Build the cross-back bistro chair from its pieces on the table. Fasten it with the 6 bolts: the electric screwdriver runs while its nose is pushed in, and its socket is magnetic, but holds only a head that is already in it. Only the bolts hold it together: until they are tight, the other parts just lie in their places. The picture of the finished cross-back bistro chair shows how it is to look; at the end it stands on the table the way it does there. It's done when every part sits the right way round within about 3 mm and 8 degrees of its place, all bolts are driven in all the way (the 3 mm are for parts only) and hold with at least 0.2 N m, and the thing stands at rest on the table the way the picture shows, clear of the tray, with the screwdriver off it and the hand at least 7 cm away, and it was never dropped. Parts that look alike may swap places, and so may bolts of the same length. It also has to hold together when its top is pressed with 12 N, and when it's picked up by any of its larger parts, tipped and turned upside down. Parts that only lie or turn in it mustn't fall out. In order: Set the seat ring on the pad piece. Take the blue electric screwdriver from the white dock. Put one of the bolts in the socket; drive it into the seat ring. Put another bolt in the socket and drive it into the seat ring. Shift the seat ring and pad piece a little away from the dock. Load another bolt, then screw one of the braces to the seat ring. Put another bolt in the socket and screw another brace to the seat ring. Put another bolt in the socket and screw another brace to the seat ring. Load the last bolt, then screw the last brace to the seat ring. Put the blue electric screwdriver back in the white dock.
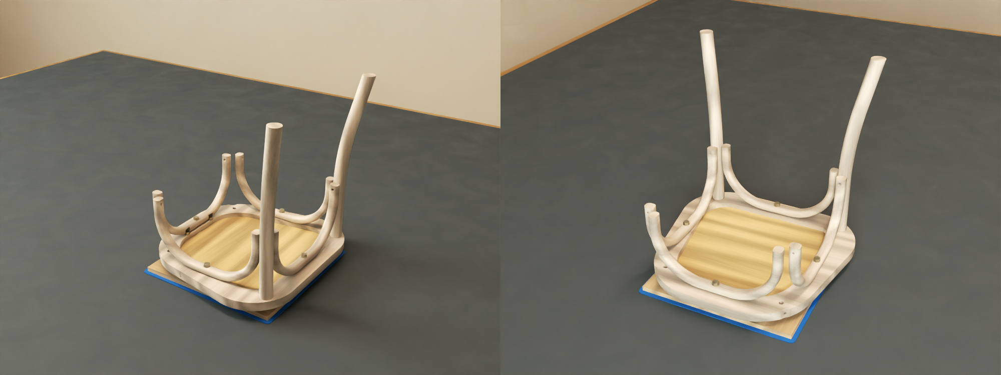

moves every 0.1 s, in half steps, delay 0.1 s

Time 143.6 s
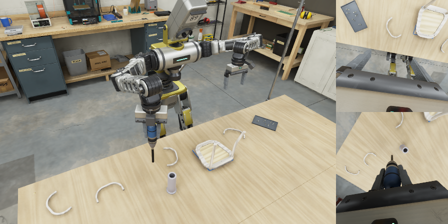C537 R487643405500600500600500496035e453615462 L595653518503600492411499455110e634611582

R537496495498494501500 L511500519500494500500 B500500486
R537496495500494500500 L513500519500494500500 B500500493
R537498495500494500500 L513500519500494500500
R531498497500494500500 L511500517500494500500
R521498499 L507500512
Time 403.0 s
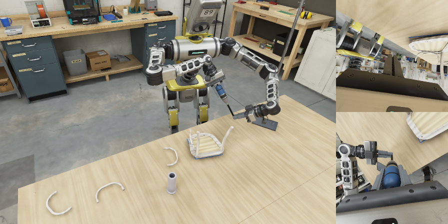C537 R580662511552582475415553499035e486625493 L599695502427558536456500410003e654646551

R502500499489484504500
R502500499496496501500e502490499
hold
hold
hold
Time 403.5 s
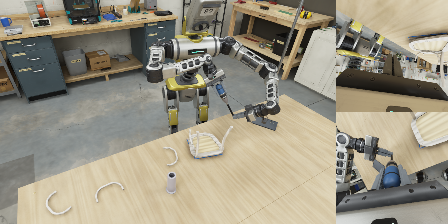C537 R580662512551582475414550486035e487622493 L599695502427558536456500410002e654645551

hold
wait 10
L498500501501500502515
L497500499501500502510
L501502497
L509502497
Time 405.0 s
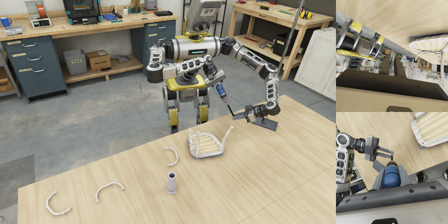C537 R580663511551582475414550487035e487622493 L599695502426557536456500410012e653646551

R500498500 L515498494
L524494489
L529492485
L522492490
L513494495
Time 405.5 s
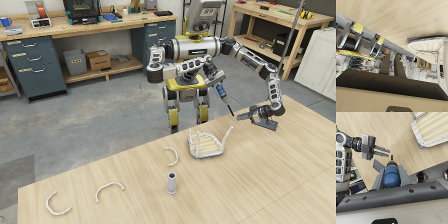C537 R580663511552582475414550487035e487622493 L604694499426557536456500410012e653645550

hold
hold
hold
hold
hold
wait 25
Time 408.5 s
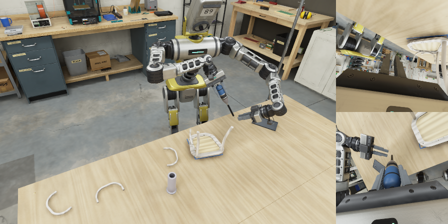C537 R580663511552582475414550487035e487622493 L605693499426557536456500410012e653645549

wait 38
L503496497
L514486493
L534480488496502495509
L567484480484506487500
L594490476472508476524
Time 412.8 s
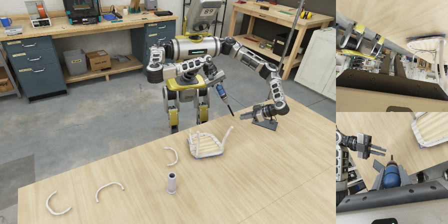C537 R580663511552582475414550487035e487622493 L609691497427559536456499410017e653643548

L606496474462512465500
L606498476457516458517e530456523
L599500474456518455500
L595500474457520454517
L595500476459522453500
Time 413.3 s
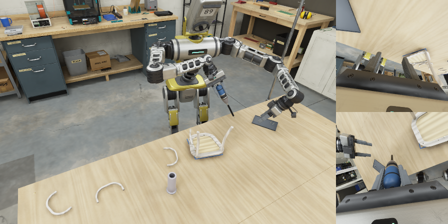C537 R580663511552582475414550487035e487622493 L636690491455587518443487419058e659633553

L599498474461522451509
L605494472464522449500
L607490471469520452500e516480526
L606490474476518458500
L595492480483512470500
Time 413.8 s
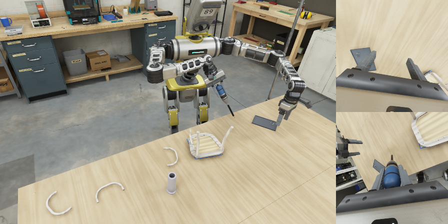C537 R580663511552582475414550487035e487622493 L663689484500600490423493437084e664628562

L568496488491506486500
L538500493
L515500494
hold
hold
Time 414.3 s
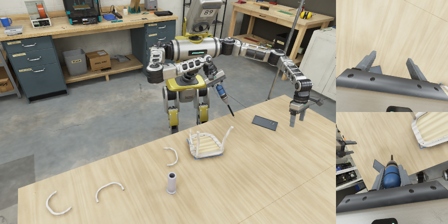C537 R580663511552582475414550487035e487623493 L679688481512598482418499442084e665628562

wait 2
B500500499
R497498499 L497500497 B500500494
R492498496500502500500 L490500489500502500500 B500500487
R485498493500504500500 L479500478500504500500 B500500479
R480498492499506498500 L473500472500506500500 B500500471
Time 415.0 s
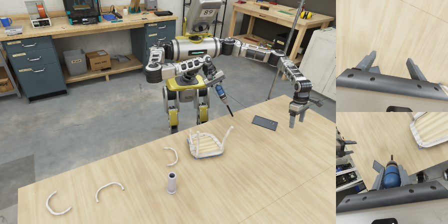C537 R578663510551582474414550489035e484623494 L676688477512598482417499444084e664628559

R478498493499508498500 L469498469499508498500 B500500464
R478500493500508500500 L467498469499508498500 B500500457
R479498495500506500500 L469498473500506500500 B500500450
R480498497500506500500 L470500475500506500500 B500500444
R482498496500506500500 L468500478500506500500 B500500438
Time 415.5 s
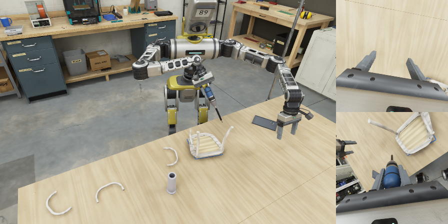C537 R560663504545582464414550507035e466623504 L649688452508598480407500462084e652628535

R482498498500506500500 L470500481500506500500 B500500433
R483498500500504500500 L473500484500504500500 B500500429
R485498501500504500500 L476500487500504500500 B500500425
R487498500500504500500 L478498491500504500500 B500500422
R490498502e491492505 L481498494e486492492 B500500419
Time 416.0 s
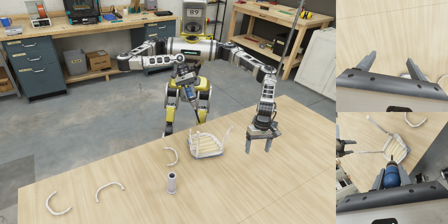C537 R532663502531582452419550533035e443623528 L602688426501598479400500492084e627629504

R492498503498502501500 L483498495498502501500 B500500417
R492498503498502501500 L487500499 B500500416
L491500499500502500500 B500500417
R498498501499502498500 L496500500499502498500 B500500417
L500500500 B500500418
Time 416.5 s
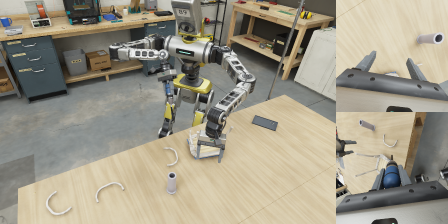C537 R503663510514582444434550557035e426622563 L543688415494598479403499525084e592628481

R503498501500500500500 L504498500 B500500420
R506498498500498500500 L511500500 B500500423
R507498495 L514500497501498502500 B500500426
R507498495500498500500 L516500496501496502500 B500500430
R509498495500496500500 L519500495500496500500 B500500435
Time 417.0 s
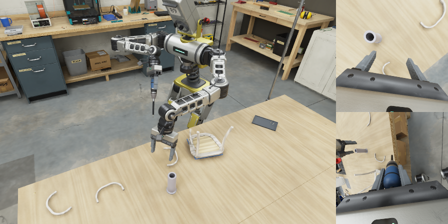C537 R481663524497582443454550574035e423622597 L492688421488598482415500552084e558628471

R510498492498494501500 L524500491500496500500 B500500441
R511498490 L528500490500496500500 B500500447
R510500488500496500500 L529498487500494500500 B500500453
R510498488500494500500 L531498486500494500500 B500500459
R512498487500494500500 L532500484500494500500 B500500466
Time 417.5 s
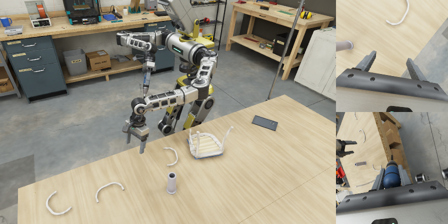C537 R469663536487582444468550580035e427623619 L462688433486598484425500566084e537628468

R513498484500494500500 L534500483500494500500 B500500474
R513498483500494500500 L537500480500494500500 B500500482
R515498482500492500500 L539500479500494500500 B500500490
R515498482498492501500 L539500479500494500500
R513498484498494501500 L536500482500494500500
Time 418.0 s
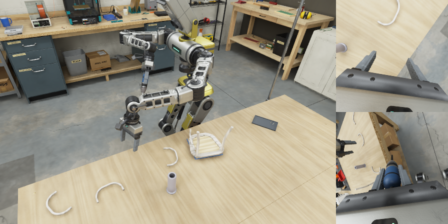C537 R468663538486582445470550581035e430623624 L458687435485598484427500569084e534628466

R509498488500496500500 L527500486500494500500
R504498494 L512500493
L504500499
R500498500 L502500499
L502500499
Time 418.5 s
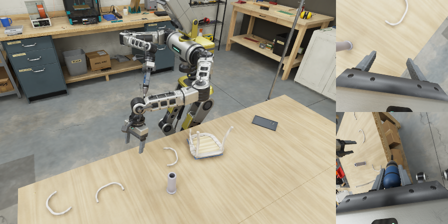C537 R470663535488582444467550580035e431623622 L463687432486598484425500566084e539628465

hold
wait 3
B502500500
B511500501
L502500499 B525500502
R497500497 L500502496 B539500503
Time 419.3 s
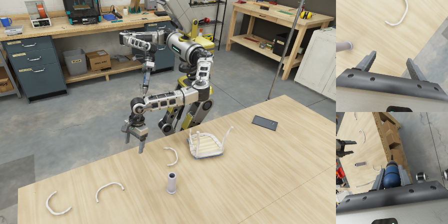C537 R469662535487582444467550580035e429623621 L463687431486598484425500566084e538628464

L500504496 B550500503
R501500497500498500500 L501502497500498500500 B557500504
L502500499 B560500504
L502500499 B559500504
R500498500 L502500499 B554501504
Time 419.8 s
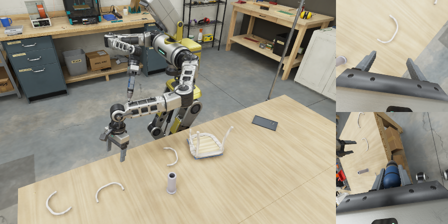C537 R446663521489582444465550580035e405623607 L441687417486598483423500564084e517628452

B545501503
B533500502
L500498504 B520500502
R502496506 L498496505500502500500
R501496504498502501500 L497498503
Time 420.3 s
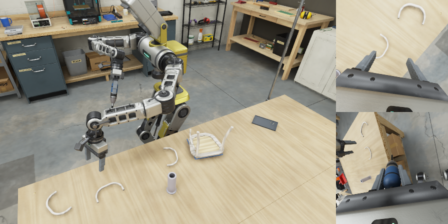C537 R427663509490582444465550579035e386623595 L424688406486598483423500563084e499628441

L497498503 B499500500
B502500500
B504500500
B504500500
R501498502500500500500 B504500500
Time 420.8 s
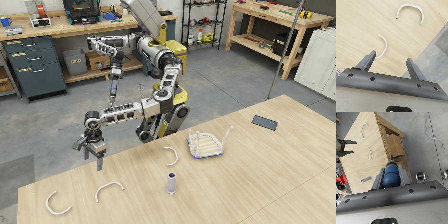C537 R426663509489582444465550579035e385623595 L422688406486598483423500564084e497628441

B505500500
B506500500
B507500501
B507500501
L502500499 B507500501
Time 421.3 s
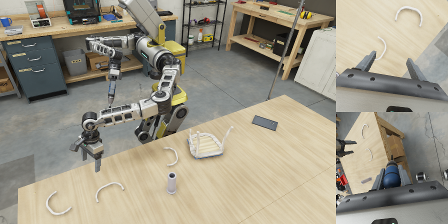C537 R424663508489582444465550579035e383623594 L420688405486598483423500564084e495628440

B508500500
L500500500 B509500500
B509500500
L500500500 B509500501
B509500501
